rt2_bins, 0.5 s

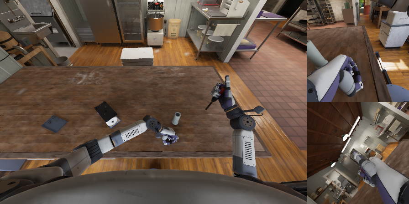R 513 -293 333, 44 87 21, 87 -48 16, 0, tips 68 94 80, 22 40 75, 5 33 61, -12 30 58, -27 40 69. L 322 -115 0, -49 -16 -86, -30 95 -1, 4, tips 17 -33 106, 18 -61 107, 6 -44 69, -10 -41 62, -21 -40 56. Base. Head 0 52. Camera 125 0 698, 61 0 -79, 0 -100 0

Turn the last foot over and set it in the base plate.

0 128 128 128 128 128 128 255 128 128 128 128 128 128 128 128 128 128 128 128 128 128 128 128 128 126 128 128 128 250 128 128 128 128 128 128 128 128 128 128 128 128 128 128 128 128 128 128 128 128
